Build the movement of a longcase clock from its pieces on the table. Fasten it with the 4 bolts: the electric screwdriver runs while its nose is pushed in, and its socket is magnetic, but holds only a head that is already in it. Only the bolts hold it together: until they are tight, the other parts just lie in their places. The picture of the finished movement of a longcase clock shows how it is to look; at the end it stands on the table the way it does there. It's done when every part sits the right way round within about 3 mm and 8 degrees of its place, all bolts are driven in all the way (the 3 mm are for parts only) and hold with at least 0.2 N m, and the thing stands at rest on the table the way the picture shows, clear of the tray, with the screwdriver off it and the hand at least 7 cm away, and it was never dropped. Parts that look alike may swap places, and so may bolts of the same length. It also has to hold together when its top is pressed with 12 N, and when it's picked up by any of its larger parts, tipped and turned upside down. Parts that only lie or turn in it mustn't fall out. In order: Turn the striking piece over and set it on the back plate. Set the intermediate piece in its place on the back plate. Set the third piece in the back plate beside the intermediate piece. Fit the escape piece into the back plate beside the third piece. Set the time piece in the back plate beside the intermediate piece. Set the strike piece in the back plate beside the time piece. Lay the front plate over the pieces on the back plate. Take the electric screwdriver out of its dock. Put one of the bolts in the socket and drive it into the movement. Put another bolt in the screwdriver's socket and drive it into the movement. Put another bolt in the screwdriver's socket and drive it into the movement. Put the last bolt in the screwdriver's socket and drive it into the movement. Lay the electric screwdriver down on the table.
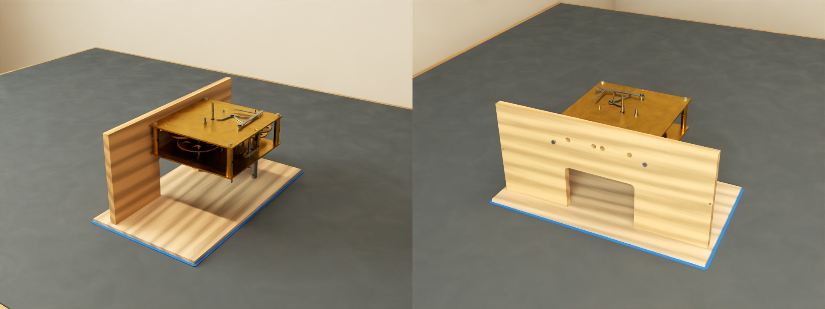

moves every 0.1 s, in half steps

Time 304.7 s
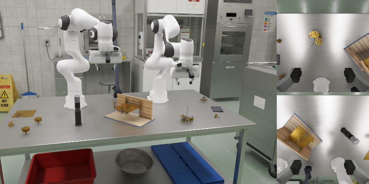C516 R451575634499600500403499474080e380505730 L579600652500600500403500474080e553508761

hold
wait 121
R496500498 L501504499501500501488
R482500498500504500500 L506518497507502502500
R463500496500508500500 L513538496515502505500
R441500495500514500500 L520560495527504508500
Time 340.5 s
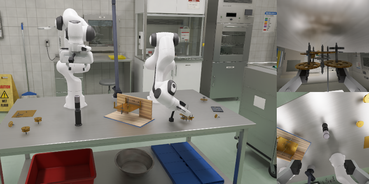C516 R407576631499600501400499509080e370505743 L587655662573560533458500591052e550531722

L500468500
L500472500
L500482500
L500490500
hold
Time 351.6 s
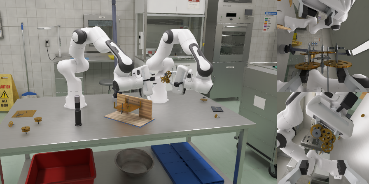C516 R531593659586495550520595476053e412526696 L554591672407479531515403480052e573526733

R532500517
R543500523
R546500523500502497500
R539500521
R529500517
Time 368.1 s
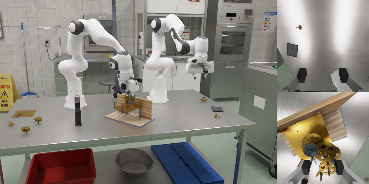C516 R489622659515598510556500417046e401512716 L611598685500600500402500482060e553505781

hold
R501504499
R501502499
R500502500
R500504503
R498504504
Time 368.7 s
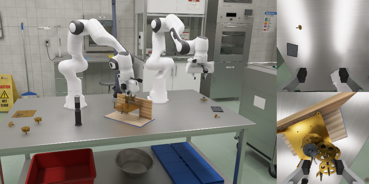C516 R489622659515598510556500417046e401512716 L611598685500600500402500482060e553505781

hold
hold
hold
R500504500
R501504499
hold
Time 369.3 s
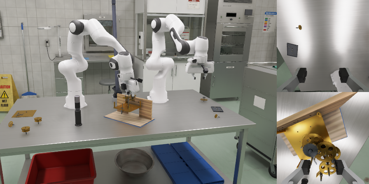C516 R489622659515598510556500417046e401512716 L611598685500600500402500482060e553505781

R501502499
R501502501
R500504503
R498504504
hold
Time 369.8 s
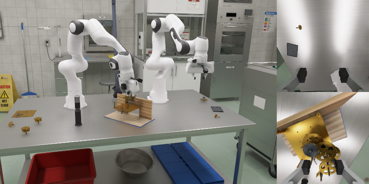C516 R490622659515598510556500417046e401512716 L611598685500600500402500482060e553505781

R498502504
R500504503
hold
hold
R500504500
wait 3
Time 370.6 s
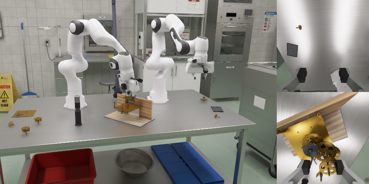C516 R490622659515598510556500417046e401512716 L611598685500600500402500482060e553505781

Re489500483
hold
hold
hold
hold
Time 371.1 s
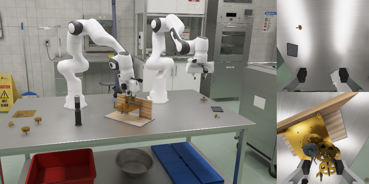C516 R490622659515598510556500417046e400512714 L611598685500600500402500482060e553505781

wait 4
R497500497499500499500
R494496497499500496500
R496496496500500494500
hold
R500498500
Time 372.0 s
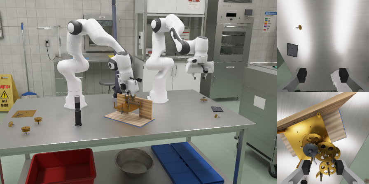C516 R489622659518598510556499417046e399512715 L611598685500600500402500482060e553505781

hold
R500498500
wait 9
R500500500
R500502500
R499504501
R497504503
R499502501
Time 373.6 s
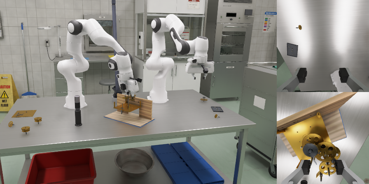C516 R489622659518598510556498417046e399512715 L611598685500600500402500482060e553505781

hold
R501502499
R503502497
hold
hold
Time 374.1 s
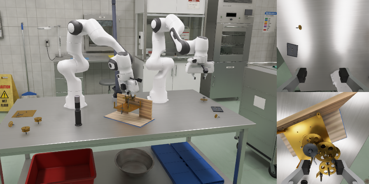C516 R489622659517598511556499417046e399512714 L611598685500600500402500482060e553505781

hold
R499502501
R499500501
R498500504
R500500503
R501502501
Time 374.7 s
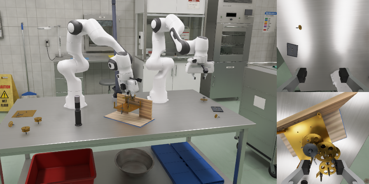C516 R489622659518598510556498417046e399512715 L611598685500600500402500482060e553505781

R503502497
hold
R502500496
hold
R501502499
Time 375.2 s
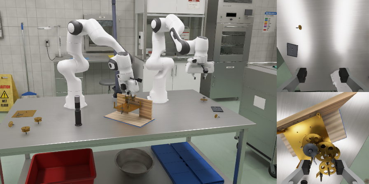C516 R489622659517598511556499417046e399512714 L611598685500600500402500482060e553505781

R500502503
hold
R498500504
hold
R500502500
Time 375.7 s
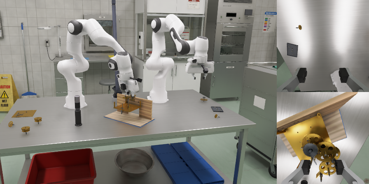C516 R489622659518598510556498417046e399512715 L611598685500600500402500482060e553505781

hold
R501500499
hold
hold
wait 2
Re493500490
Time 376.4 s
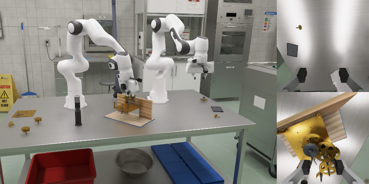C516 R489622659517598510556499417046e399512714 L611598685500600500402500482060e553505781

hold
hold
hold
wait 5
R500498500499500499500
R500494500499500496500
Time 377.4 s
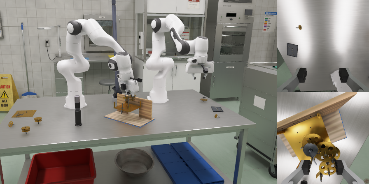C516 R489622659518598510556498417046e398512713 L611598685500600500402500482060e553505781

hold
R500496497
hold
hold
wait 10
R500502503
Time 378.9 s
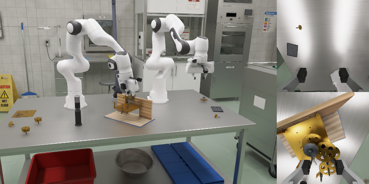C516 R489621659520598510556497417046e398511714 L611598685500600500402500482060e553505781

hold
hold
R499500501
hold
R499500501
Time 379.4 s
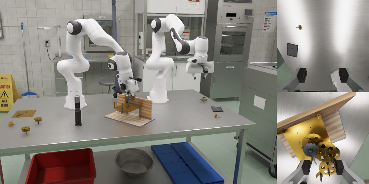C516 R489622660520598510556497417046e398511714 L611598685500600500402500482060e553505781

R500500500
R501502499
R503502497
R503500497
hold
R500502500
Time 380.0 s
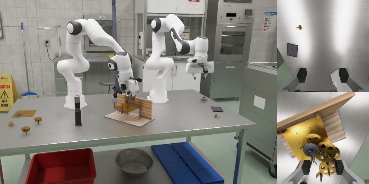C516 R490622659519598510556497417046e398512713 L611598685500600500402500482060e553505781

hold
R500502503
R498502504
hold
hold
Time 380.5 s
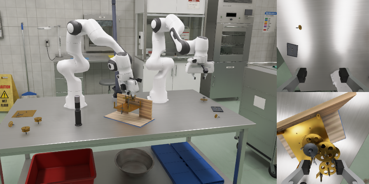C516 R489623660520598509556496417046e398512714 L611598685500600500402500482060e553505781

R501502499
hold
R503502497
R503502497
R501502499
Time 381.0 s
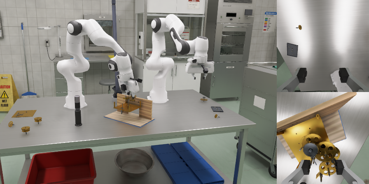C516 R490623659519598510556497417046e399512713 L611598685500600500402500482060e553505781

R499502501
R498500504
R498500504
R500500503
R499502501
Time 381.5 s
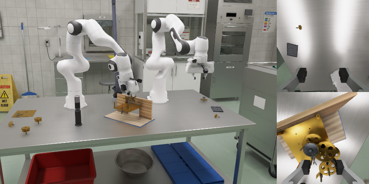C516 R490623660520598509556496417046e398512713 L611598685500600500402500482060e553505781

R500502500
R500502500
R500502500
hold
hold
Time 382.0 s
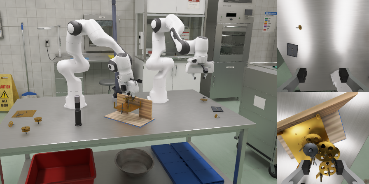C516 R490624660520598509556497417046e399512713 L611598685500600500402500482060e553505781

hold
hold
Re496500493
hold
hold
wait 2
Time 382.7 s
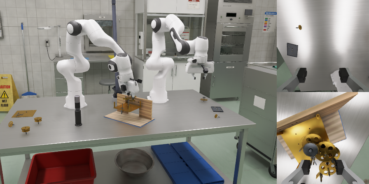C516 R490624660520598509556497417046e398512712 L611598685500600500402500482060e553505781

hold
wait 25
R500508500
R500520500
R500530500501500499500
R499532501
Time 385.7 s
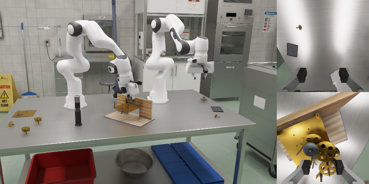C516 R490628660520597510556497417046e399513710 L611598685500600500402500482060e553505781

R497534500501500499500
R499534499501500499500
R499532499
R499528499501502499500
R500518500
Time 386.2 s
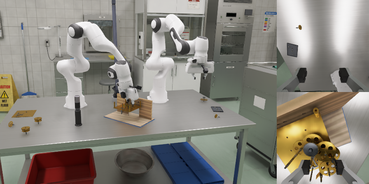C516 R490637659521597511555497417046e402516705 L611598685500600500402500482060e553505781

R500508500501500499500
hold
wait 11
R500500500
R499502499500500497500
R499504499502500496500
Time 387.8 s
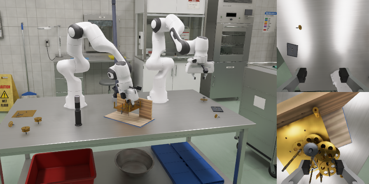C516 R490637659522597511556497417046e402516704 L611598685500600500402500482060e553505781

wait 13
R500500500
hold
R500502500
hold
R499502501
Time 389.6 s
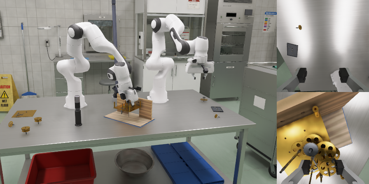C516 R489638659524596512556497417046e402517704 L611598685500600500402500482060e553505781

hold
R500502500
hold
hold
R500502500
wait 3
R501504499
hold
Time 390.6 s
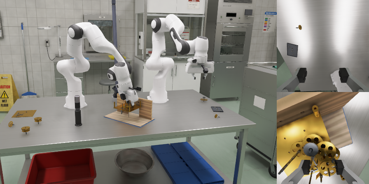C516 R489638659524596512556497417046e402517703 L611598685500600500402500482060e553505781

hold
R500502500
hold
R501502501
hold
hold
hold
hold
hold
R500504500
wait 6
Re485504478
hold
hold
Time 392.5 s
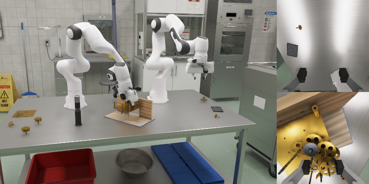C516 R489639659523597512555497417046e400517701 L611598685500600500402500482060e553505781

hold
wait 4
R500502500500500500514
hold
R500502500500500500506
hold
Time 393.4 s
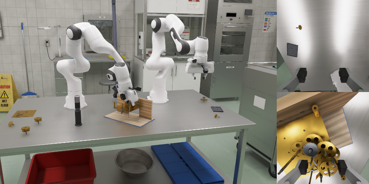C516 R489639659524596512556497417055e400518701 L611598685500600500402500482060e553505781

hold
hold
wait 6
R500498500
R499490499
R496480498
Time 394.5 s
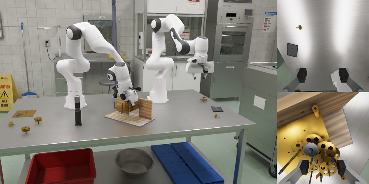C516 R489638659524596512556497417052e400517701 L611598685500600500402500482060e553505781

R493470496
R490466495
R492468497
R494474497
hold
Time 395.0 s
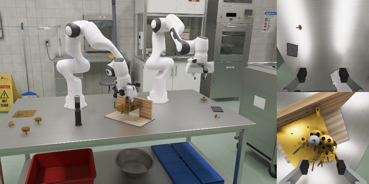C516 R487631658524596512556497417052e397514706 L611598685500600500402500482060e553505781

R499496499
hold
hold
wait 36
R497498500 L501500501499498499460
R487496495500504500500 L507504513500492500460
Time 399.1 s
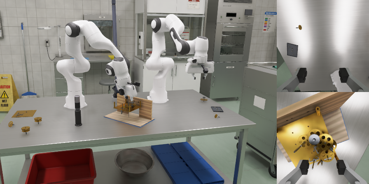C516 R487630658524596512556497417052e397514706 L611598685500600500402500481060e553505781

R472492491500506503500 L513510529500482500460
R448490483500512506500 L520518550500470500464
R430486475501516507500 L525526567500460500500
R416482469501520510500 L533530582500450500500
R409478467500520511500 L535532588500446500500
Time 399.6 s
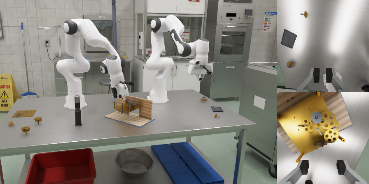C516 R473627653520597510546499411052e392510713 L616603698500600500412500453012e551505787

R405476466500522511500 L537532592501446499500
R406476467500522511500 L535534593501446499500
R405478466500522511500 L535536593500446500500
R406478467500522511500 L535534590500446500500
R403478467500522511500 L535534590500446500500
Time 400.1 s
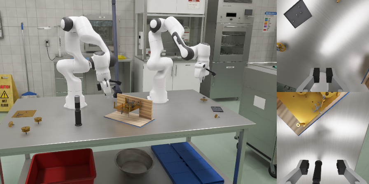C516 R451622646514599506529502404052e386507724 L625611720500600500441500420012e547506792

R403476467498522510500 L535534590501444499500
R405476466498522510500 L535534590501444499500
R408478466498522510500 L535534590501446499500
R408478466497522511500 L534534592500446500500
R406478467497522511500 L537534592500446500500
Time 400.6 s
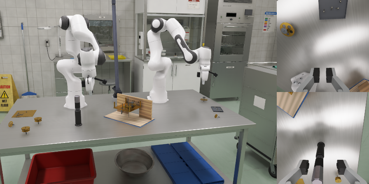C516 R427616637506600503509502400052e382505731 L634620743500600500487500401012e547506792

R415478470497520508500 L535534590501446499500
R427482475498516507500 L534536589503446500500
R450486481498512507500 L535536590503444500500
R469492488498508504500 L537536589501446499500
R487496495 L533532582501452499500
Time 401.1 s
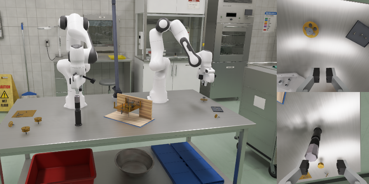C516 R408611631500600500494500400052e380505733 L644630769500600500541500409012e555505788

L529526569501458499500
R500500500 L522518550501470499500
L514512533500480500500
L507506516
hold
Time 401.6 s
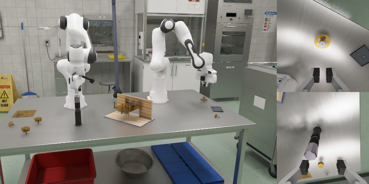C516 R407611631500600500494500400052e380505733 L648634781500600499562500422012e562506786

L500500500501500499500
hold
hold
hold
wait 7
L500508500
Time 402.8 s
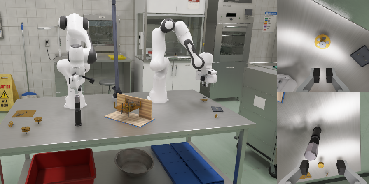C516 R408611631500600500494500400052e380505733 L648634781500600500562500422012e561506786

L501524501
L501546501
L503564503499498501500
L501572504
L501566504500498500500
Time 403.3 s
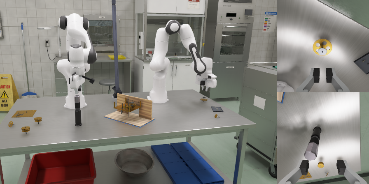C516 R407611631500600500494500400052e380505733 L649646782499600499563500422012e574509778

L500552503
L499536501
L500524500
L500520500
L500520500
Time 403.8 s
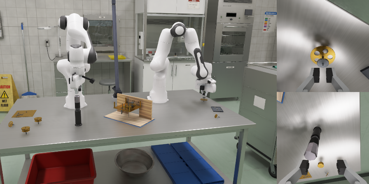C516 R407611631500600500494500400052e380505733 L649656782500600500563500422012e583513773

L500520500
L501516499
hold
hold
hold
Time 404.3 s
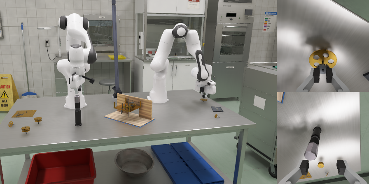C516 R407611631500600500494500400052e380505733 L649659782500600500563500422012e587515772

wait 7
L500502500
hold
hold
hold
L500502500
hold
hold
hold
hold
hold
hold
L500500500
hold
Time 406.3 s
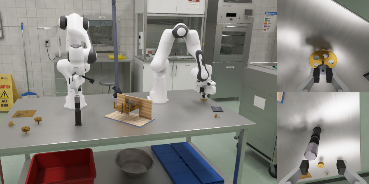C516 R407611631500600500494500400052e380505733 L649659782500600500563500422012e587515772

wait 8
Le499502484
L500500500500500500497
hold
R500500500
L500500500500500500497
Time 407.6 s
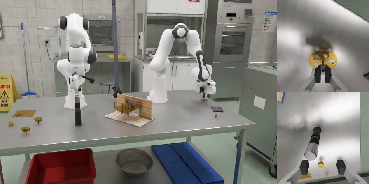C516 R407611631500600500494500400052e380505733 L649659782500600500563500422007e587516770

hold
hold
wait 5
L500502500500500500497
hold
hold
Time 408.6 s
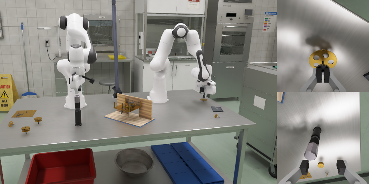C516 R407611631500600500494500400052e380505733 L649659782500600500563500422003e587516770

L499502499500500500504
hold
hold
hold
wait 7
L499498501
